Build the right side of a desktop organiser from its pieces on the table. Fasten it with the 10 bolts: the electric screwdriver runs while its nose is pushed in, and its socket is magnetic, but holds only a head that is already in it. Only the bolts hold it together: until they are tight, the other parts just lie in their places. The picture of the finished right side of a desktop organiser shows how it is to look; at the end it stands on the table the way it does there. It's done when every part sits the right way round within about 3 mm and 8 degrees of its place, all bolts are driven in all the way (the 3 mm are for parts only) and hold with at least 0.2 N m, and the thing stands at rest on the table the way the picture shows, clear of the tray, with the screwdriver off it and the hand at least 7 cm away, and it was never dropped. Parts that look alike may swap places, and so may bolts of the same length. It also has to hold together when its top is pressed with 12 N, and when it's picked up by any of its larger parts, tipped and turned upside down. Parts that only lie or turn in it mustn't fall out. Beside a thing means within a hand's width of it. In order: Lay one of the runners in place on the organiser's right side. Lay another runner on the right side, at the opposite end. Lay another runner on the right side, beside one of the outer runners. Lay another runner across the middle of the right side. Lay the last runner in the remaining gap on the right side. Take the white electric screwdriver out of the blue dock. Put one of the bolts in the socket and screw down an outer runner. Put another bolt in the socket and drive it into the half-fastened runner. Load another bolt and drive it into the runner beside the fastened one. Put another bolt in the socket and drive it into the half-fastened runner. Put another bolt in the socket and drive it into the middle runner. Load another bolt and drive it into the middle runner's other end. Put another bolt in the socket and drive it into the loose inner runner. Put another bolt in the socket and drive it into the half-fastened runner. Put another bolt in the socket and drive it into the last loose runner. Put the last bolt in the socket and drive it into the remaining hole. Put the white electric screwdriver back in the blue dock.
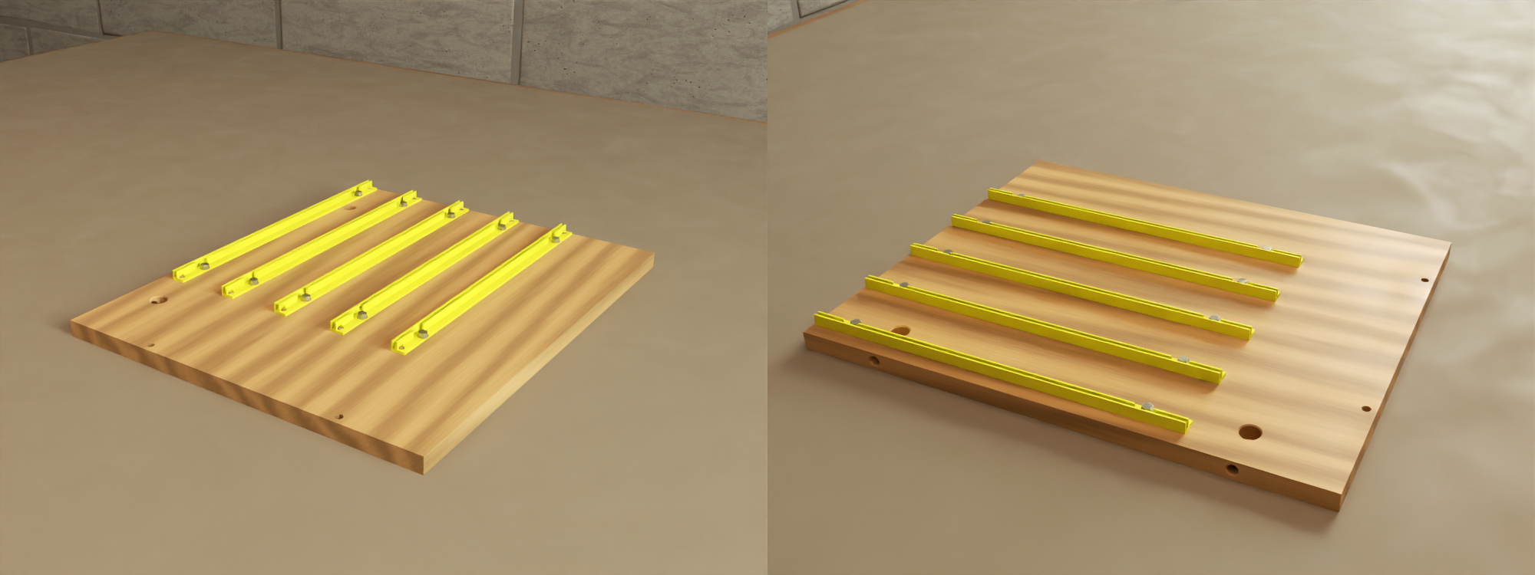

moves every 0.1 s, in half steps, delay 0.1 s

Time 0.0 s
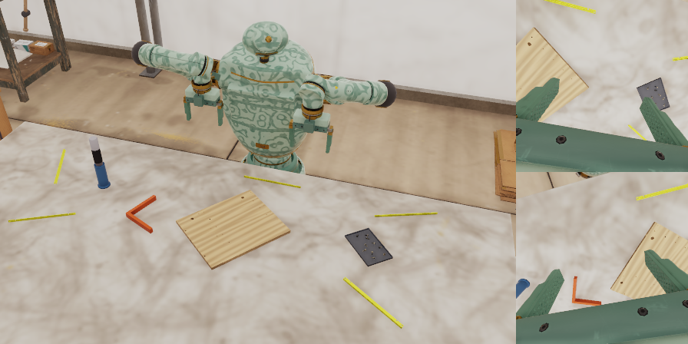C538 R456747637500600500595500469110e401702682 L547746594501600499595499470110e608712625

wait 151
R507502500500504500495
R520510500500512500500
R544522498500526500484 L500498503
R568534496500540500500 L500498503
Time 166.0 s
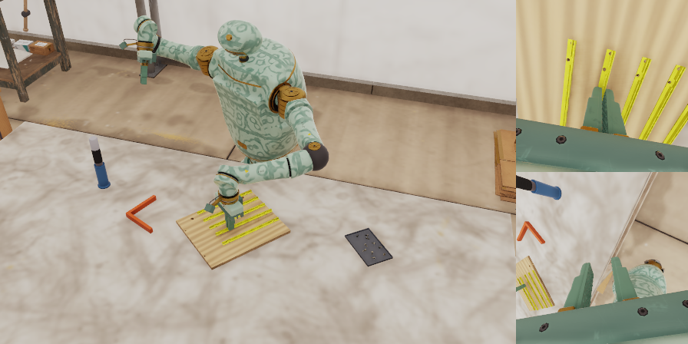C538 R388748711491591459469537588026e388742791 L479809566500600501446499584003e550746583

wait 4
L500500500502500501500
L499504502
L499506502
L500506500
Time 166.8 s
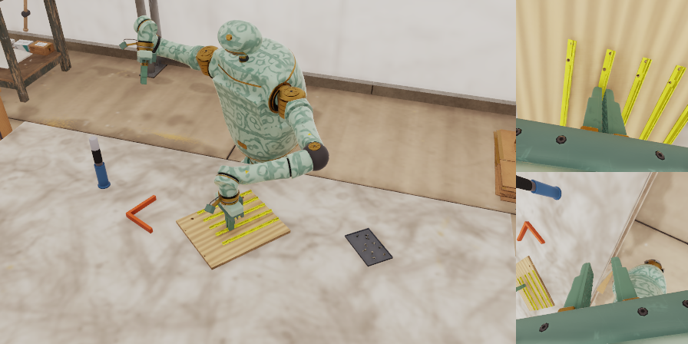C538 R388748711491591459469537588026e388742791 L479809566499600501446499584003e550746583

L500504500
L502502501
hold
hold
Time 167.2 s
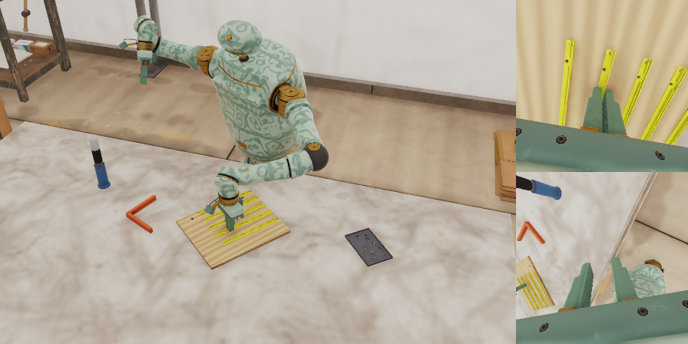C538 R388748711491591459469537588026e388742791 L479810566499600501446499584003e550746583

L500500500
hold
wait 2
L500500500500500500514
L500500500500500500510
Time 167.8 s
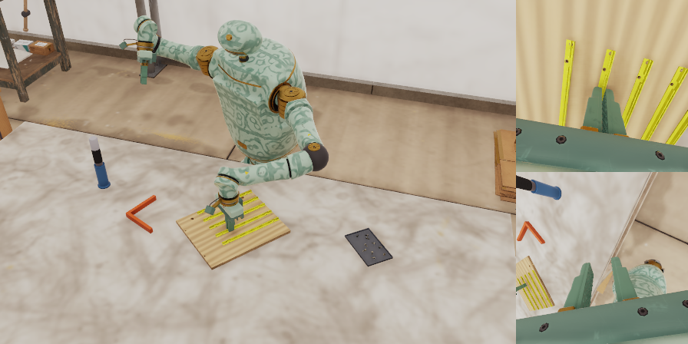C538 R388748711491591459469537588026e388742791 L479810566499600501446499584003e549746583

hold
hold
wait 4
L502496501500500500505
L502488501
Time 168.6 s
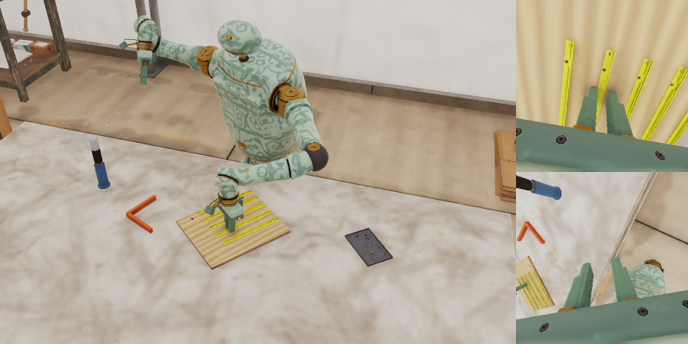C538 R388748711491591459469537588026e388742791 L479810566500600501446499584014e549746583

L500474500500500500509
L500448500
L502428501502500501506
L502420501
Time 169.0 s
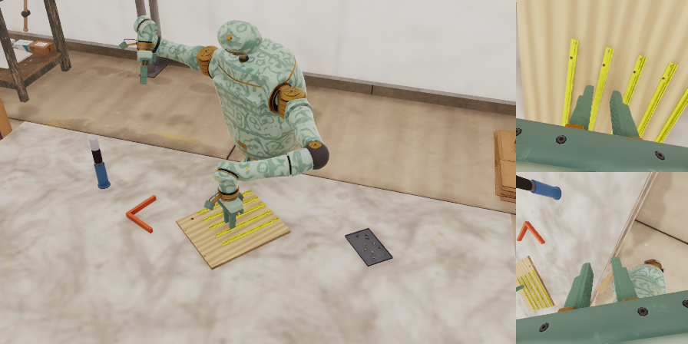C538 R388748711491591459469537588026e388742791 L479801566499600502446498584029e550743583

L499420502500500500500
L499430502
L500446500
L501472498
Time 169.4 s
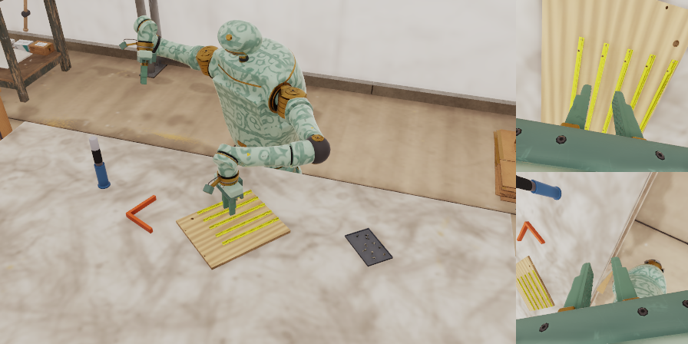C538 R388748711491591459469537588026e388742791 L479787566499600501446498584029e550738583

L500490500
hold
hold
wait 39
B500500504
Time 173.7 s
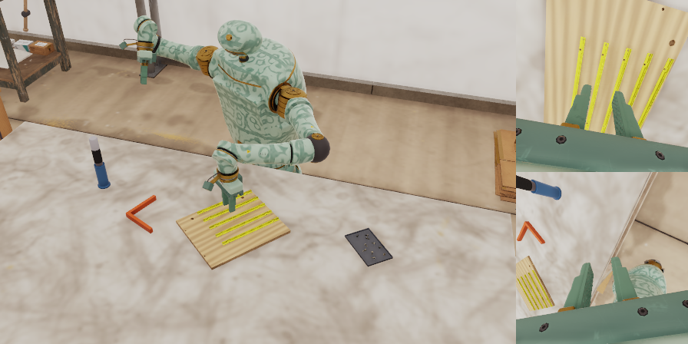C538 R388748711491591459469537588026e388742791 L479785566499600502446498584029e550737583

B500500516
B500500533
B500501550
B500501561
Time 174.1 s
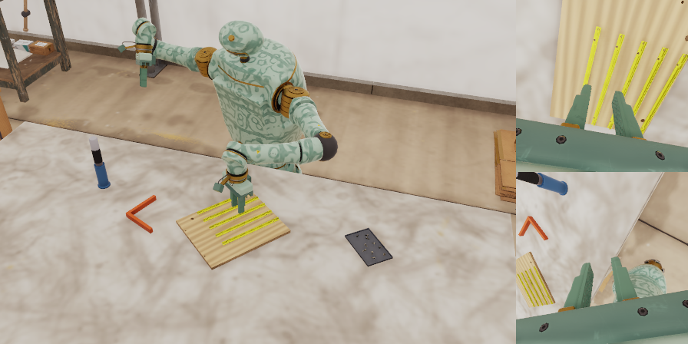C538 R390748700495591458462537585026e382742779 L493785563499600501439498579029e562737586

B500500567
B500500567
B501500562
B501501551
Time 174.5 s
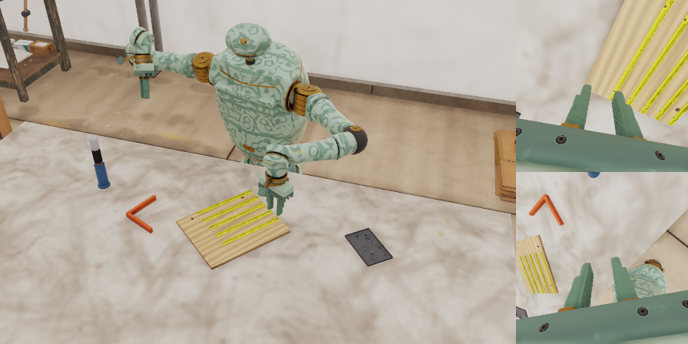C538 R397748676502591458446537576026e375742753 L524785561499600501425498566029e587737597

B500501536
B500500518
hold
hold
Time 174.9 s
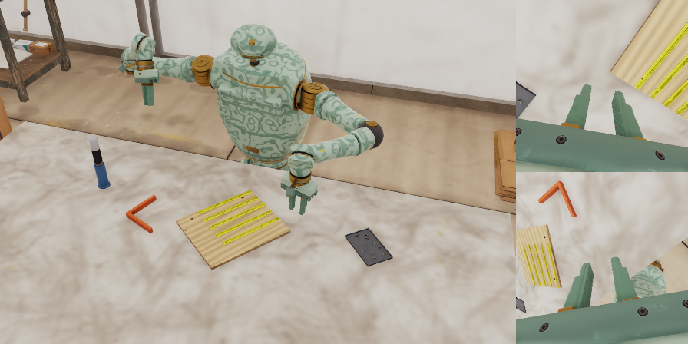C538 R401748668505591458441536572026e373742743 L535785562498600501421498561029e596737602

hold
hold
hold
hold
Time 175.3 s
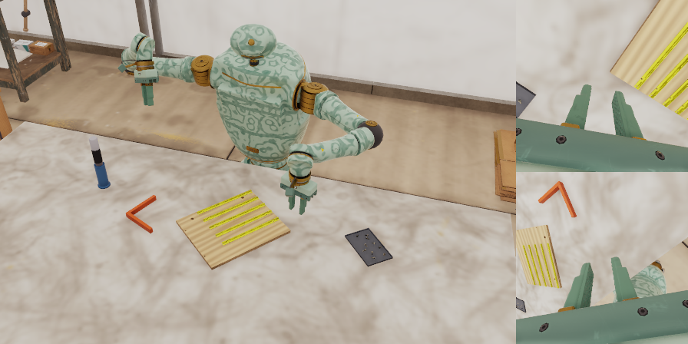C538 R401748668505591458441537572026e373742743 L535785562499600501421498561029e596737602

hold
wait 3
R500500500500498500505
R495500496504490505500
R487500490508480509519
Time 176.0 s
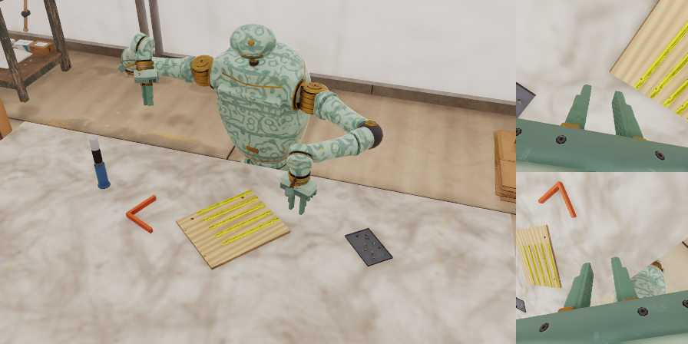C538 R401748668505591459440536572031e373742742 L535785562499600501421498561029e596737602

R476502479515462516500
R467504470520446523517
R462504467524436525500
R458502466526432522506
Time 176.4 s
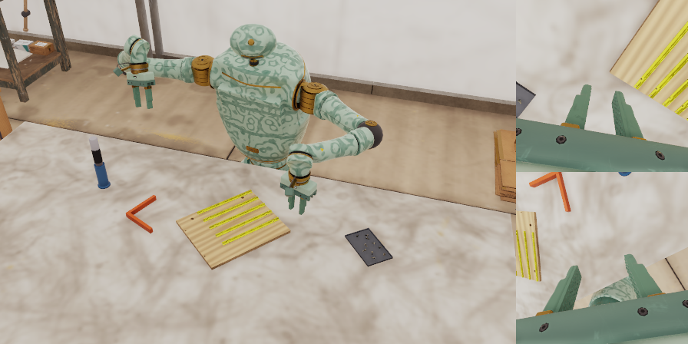C538 R395749663505596471417520553064e372738732 L535785562499600501421498561029e596737602

R458502466527430518500e503448452
R459502464526430515500e507438458
R456502462523438512500
R449504454518448509500e513446452
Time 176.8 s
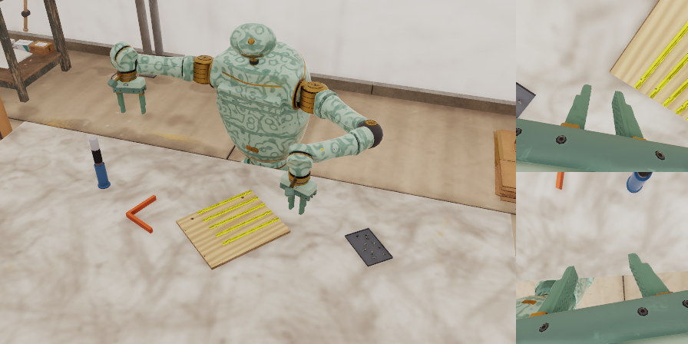C538 R386750656503600492400503508070e373727722 L535785562499600501421498561029e596737602

R440504443512466504500 Le500502500
R435502436505482504500
R428508429
R426504425
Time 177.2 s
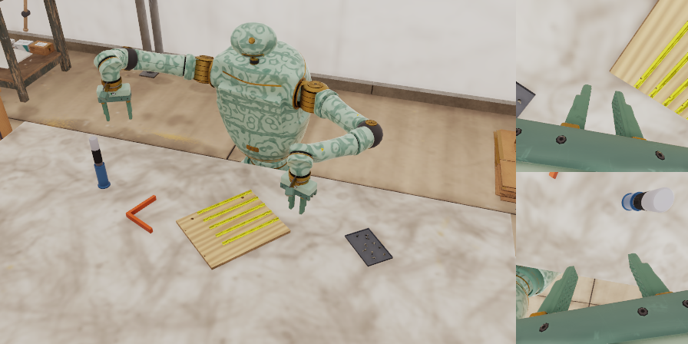C538 R376751646501600501401501487070e375722713 L535786562499600501421498561029e596738602

R432506431
R436506435
R450506447
R466504465
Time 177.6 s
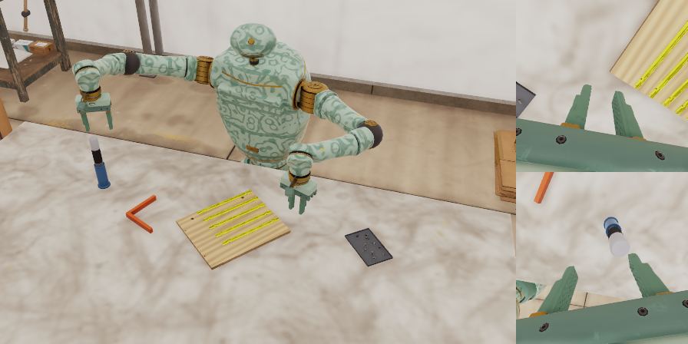C538 R361752631501600501401501486070e381719696 L535785562499600501421498561029e596737602

R483502482
hold
hold
hold
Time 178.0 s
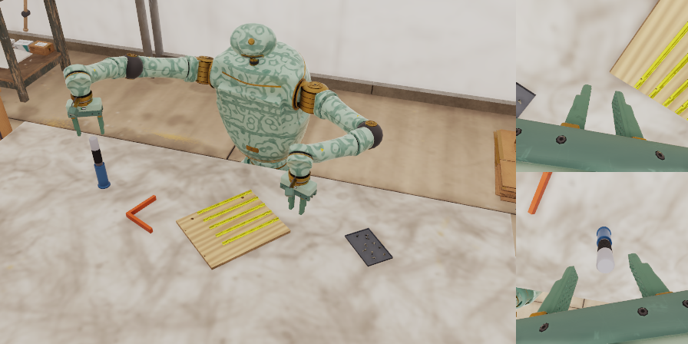C538 R357752626500600501401501486070e384718689 L535785562499600501421498561029e596737602

hold
hold
hold
R500500503500500500494
R498506509
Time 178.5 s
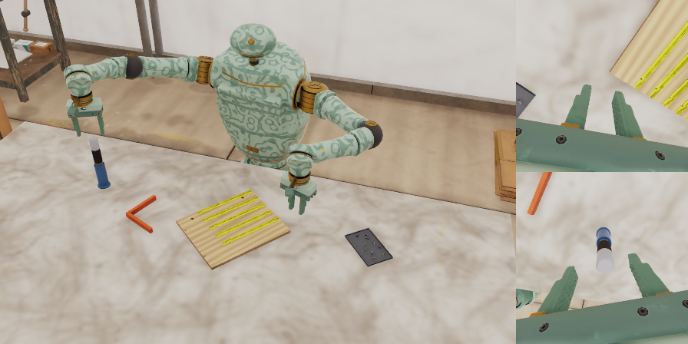C538 R356752626500600500401500487070e384718690 L535785562499600501421498561029e596737602

R496516515498500499491
R494532521
R494548521497500500488
R496562515
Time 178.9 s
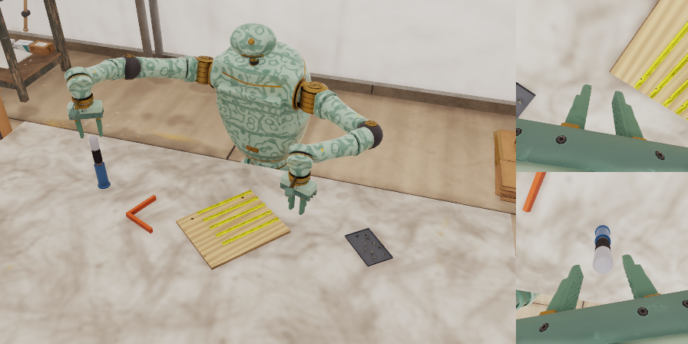C538 R356757629500600500401500487044e381721694 L535785562499600501421498561029e596737602

R500570507
R502568501
R503560500
R500544500
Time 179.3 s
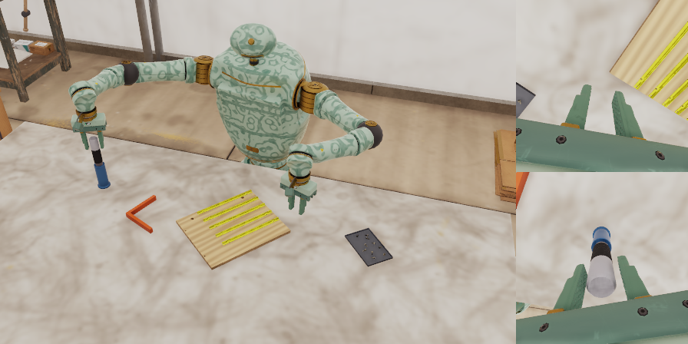C538 R355772630500600499401500486043e377730698 L535786562499600501421498561029e596737602

R499526502
R499512502
R502504501
hold
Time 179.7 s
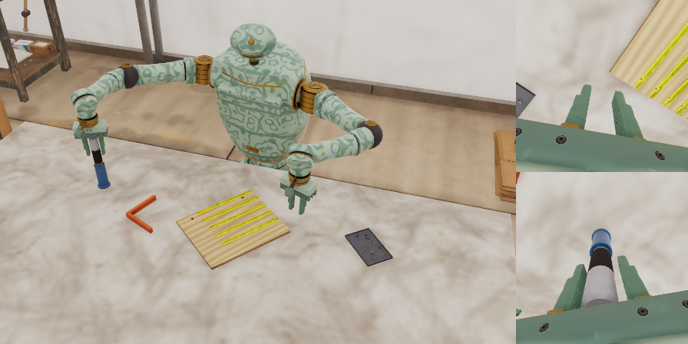C538 R355777630500600499401500487043e377734699 L535785562499600501421498561029e596737602

hold
R502498501500500500460
R502498501500500500460
R499498502500500500490
R499498502500500500490
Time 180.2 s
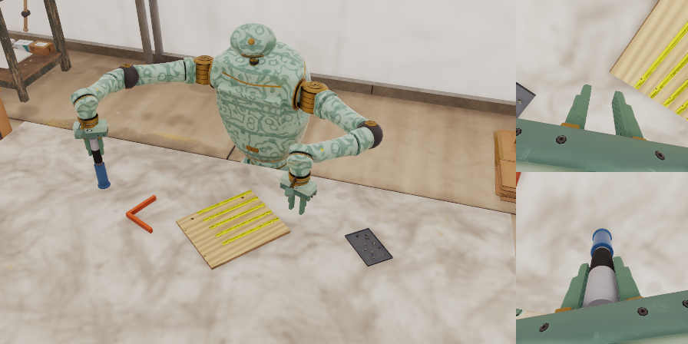C538 R356777630500600499401500487031e377734699 L535785562499600501421498561029e596737602

R499498502500500500490
hold
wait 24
R499494502
R500482500
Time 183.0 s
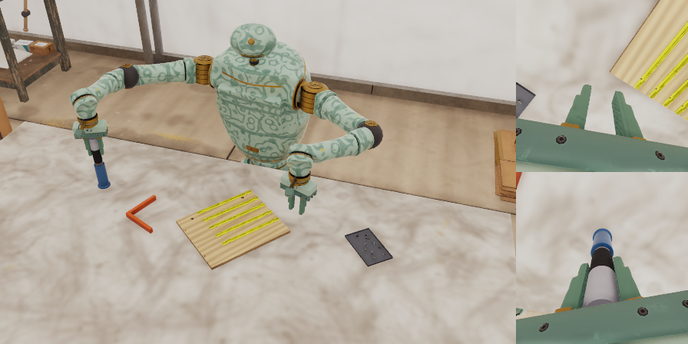C538 R355777630501600499401501486031e377734699 L535786562499600501421498561029e596737602

R500462500
R502438501
R502420501
R502414501
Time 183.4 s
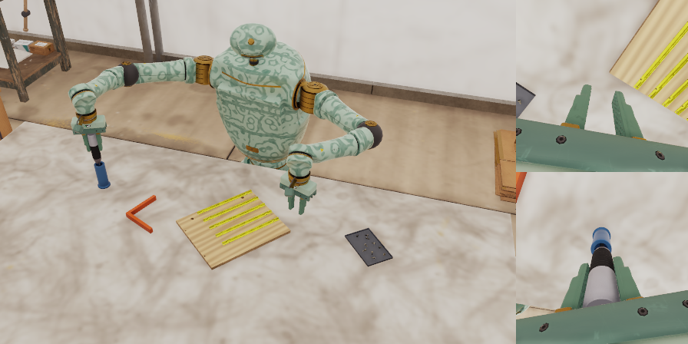C538 R355770630501600499401501487031e378730698 L535785562499600501421498561029e596737602

R503412500
R502416501
R502424501
R502444501
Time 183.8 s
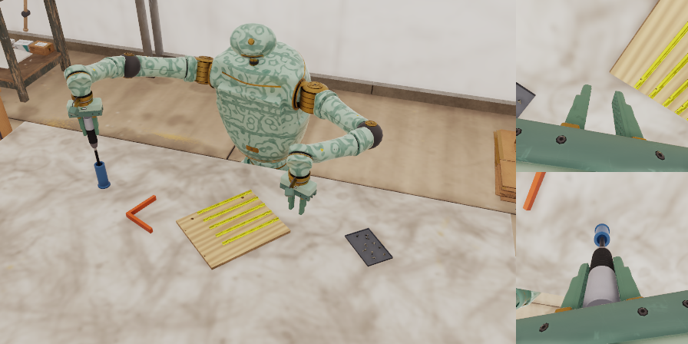C538 R355751630501600499401501486031e383717694 L535786562499600501421498561029e596737602

R502464501
R502484501
hold
hold
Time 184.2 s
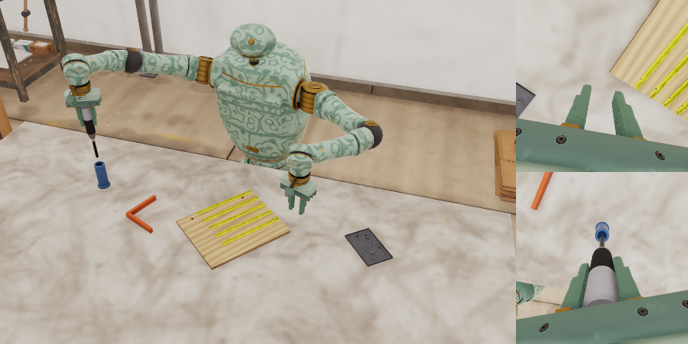C538 R355745630501600499401500487031e384714693 L535786562499600501421498561029e596737602

hold
hold
B500505503
B499515507
B498525513
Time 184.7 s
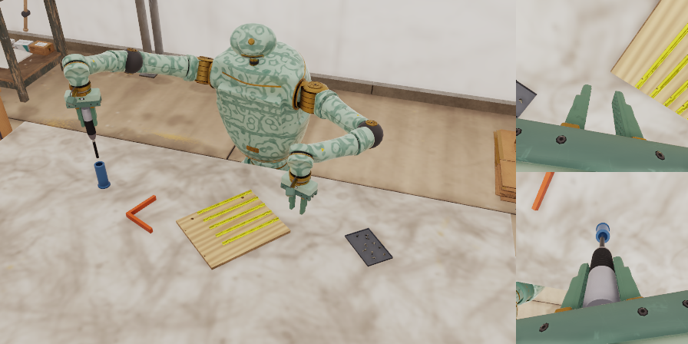C538 R357746629501600499401501486031e385714692 L536785561499600501420499561029e597737602

B498535518
B497544522
B497551526
B496556529
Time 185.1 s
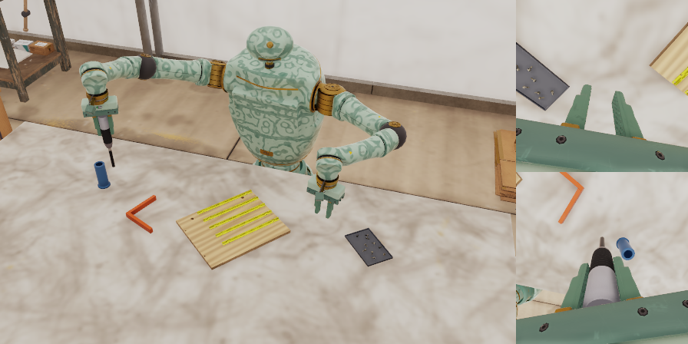C538 R381745611501600499402501480031e405714675 L565785555499600501417498555029e622737600

B495561531
B495563532
B495564533
B496561531
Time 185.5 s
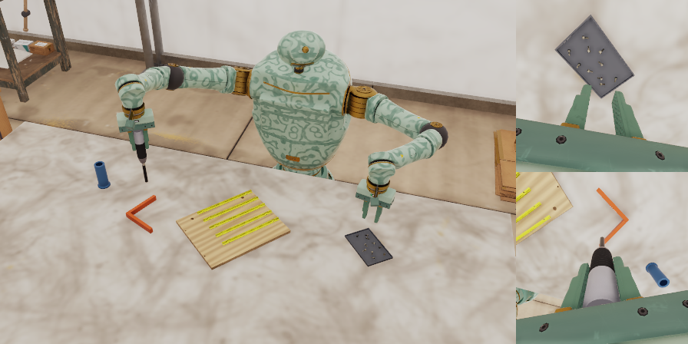C538 R416745588501600499404500470031e434714655 L604786550498600501412498547029e658737600

B496558529
B496552526
B497545523
B498536519
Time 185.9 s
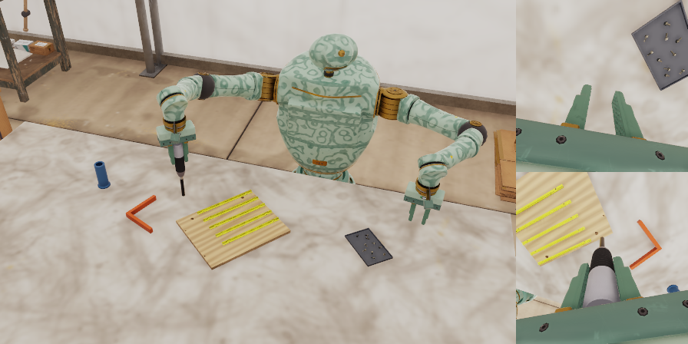C538 R448745572500600499407500463031e460714640 L638786549498600501408498540029e687737602

B498526514
B499515508
hold
R496498502
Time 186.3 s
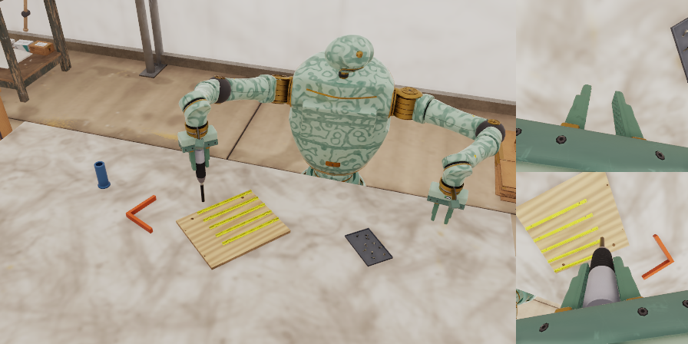C538 R459745567500600499408500461031e469714636 L650786549498600501407498538029e697737604

hold
hold
hold
hold
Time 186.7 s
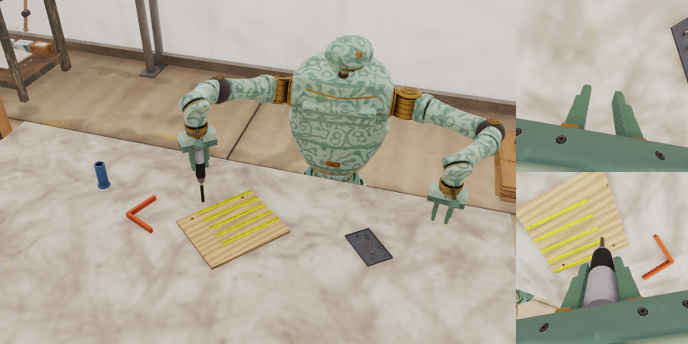C538 R458745567501600499408500461031e469714635 L649786549498600501407498538029e697737604

hold
hold
hold
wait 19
R503496502 L497498500500498500505
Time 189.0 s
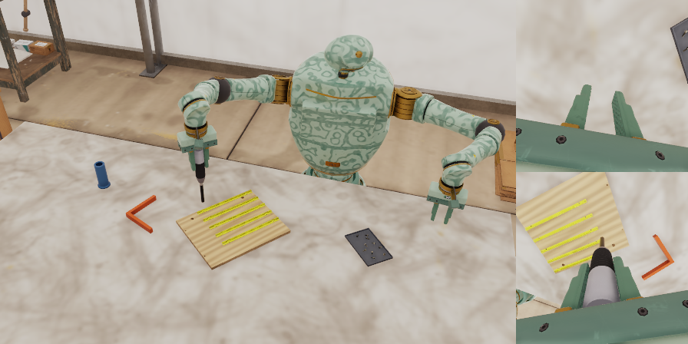C538 R458745567501600499408500461031e469714635 L649786549498600501407498538029e697737604

R516494505500498500500 L487500500500492500500
R535490506500494500500 L470502497500480500524
R560486510500488500500 L442506491498462499500
R582484514500484500500 L418508486500446497524
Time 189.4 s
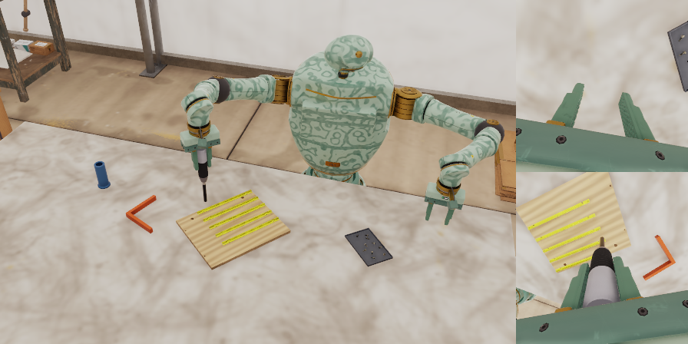C538 R461744568501600499409500459031e469714636 L646786549498600501405498531059e695737602

R595480516500482500500 L405508484501438498500
R598478516501480498500 L400508483500434500517
R602478517501480498500 L399510484498432499500
R601478518501480498500 L398508486498432499500
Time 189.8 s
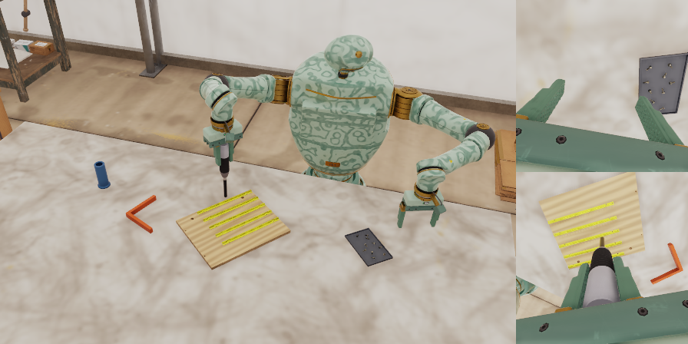C538 R482741571500600500416500446031e469711637 L625788545499600500402499483100e679734590

R601480518500480500500 L401508486498434499500
R602480517500480500500 L408508486498440499500e419482472
R602478517500482500500e532492474 L430506490498454499500
R602478517501482498500 L455502494497470500500
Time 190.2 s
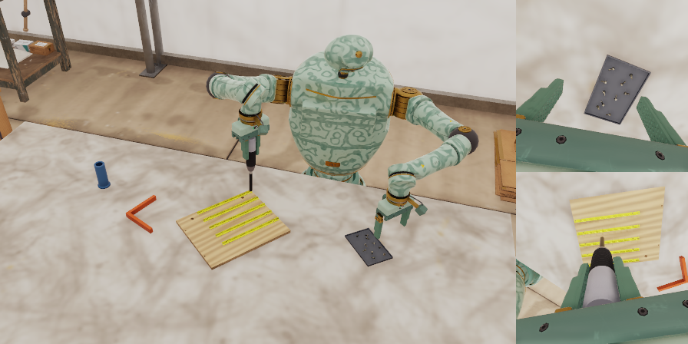C538 R501738573500600500423500436031e472709635 L607790542501600500417500445100e665732585

R600482517503482500500 L480502497499486502500
R592482517500482500500 L493496500
R571496516500486500500
R546512509501490498500
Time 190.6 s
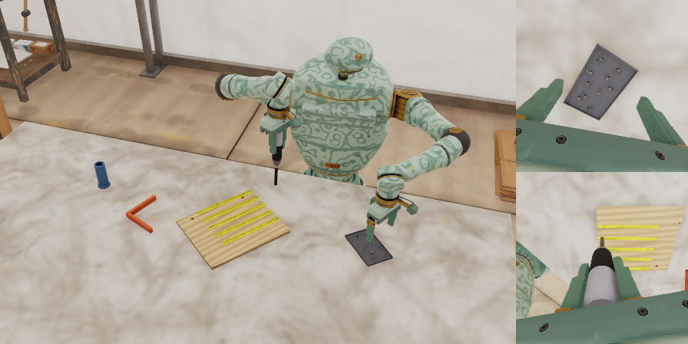C538 R523734577500600500433500426031e481707629 L601791541500600499425500434100e660732583

R523518502
R507514500
hold
hold
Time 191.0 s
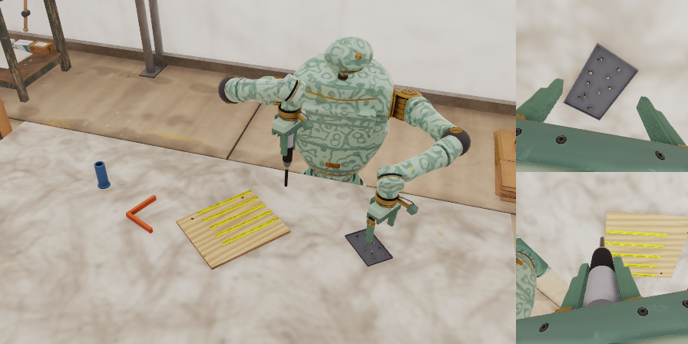C538 R527737577500600501435501424031e482709627 L601791541500600499425500434100e660732583

hold
R500498503
hold
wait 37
L502498501500498500494
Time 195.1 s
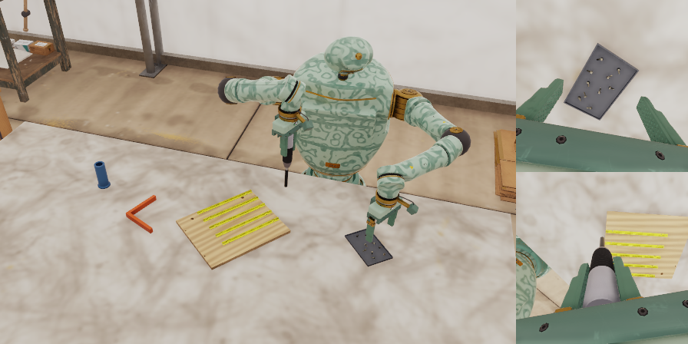C538 R527738577500600501435501424031e482710627 L601791541500600499425500434100e660732583

L500500500497488500500
L498502499494474501479
L497504500490452503500
L497506498488430506481
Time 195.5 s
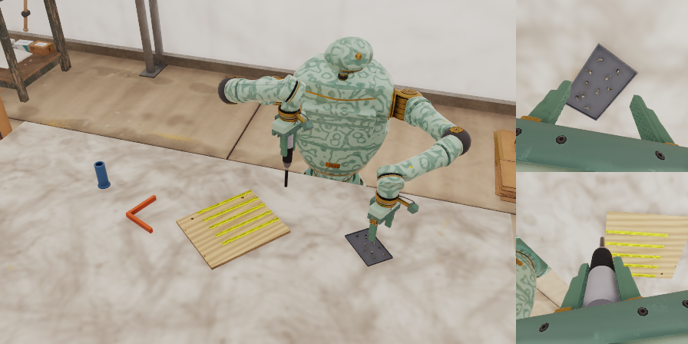C538 R527738577500600501435501424031e482710627 L601791541500600497434497425073e661731583

L496508495486418509500
L495508494486414512481
L494508495485412516500
L495508496485414516479e508482506
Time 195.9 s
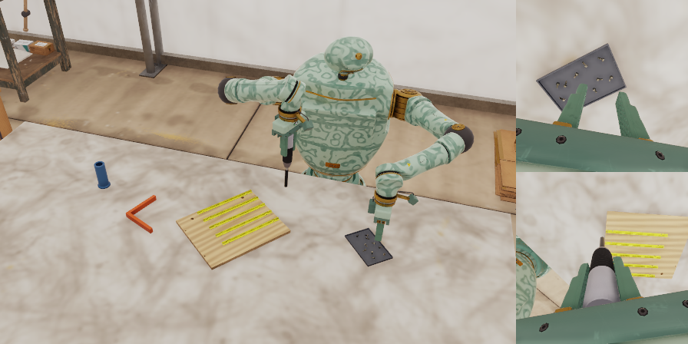C538 R527738577500600501435501424031e482710627 L600793540497599486488485402034e663729584

L495508496486414519500
L494506495488414523496
L494506495488416526500
L495508496488416529500
